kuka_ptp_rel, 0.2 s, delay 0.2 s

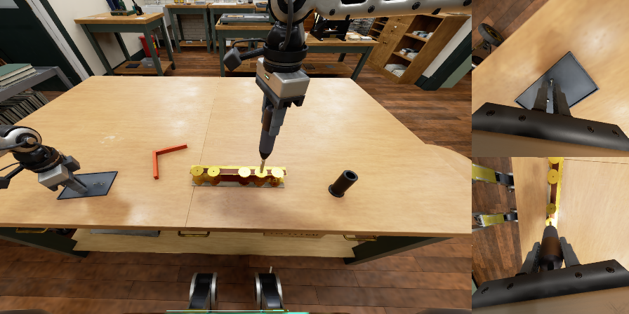R joints 119 27 -106 100 -65 84 -36, 415 -79 246, 0 0 -100, 97 26 0, 37. L joints 105 78 -131 87 -85 64 137, 386 501 18, 0 1 -100, 76 65 0, 12. Torso joints 352. Base. Head 0 48. Camera 119 0 463, 67 0 -74, 0 -100 0

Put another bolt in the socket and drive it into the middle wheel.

R: GRIP(26.8)
L: PTP_REL {A1 -0.03, A2 0.09, A3 -0.01, A4 0.08, A5 -0.08, A6 -0.07, A7 0.02}
L: GRIP(9.8)
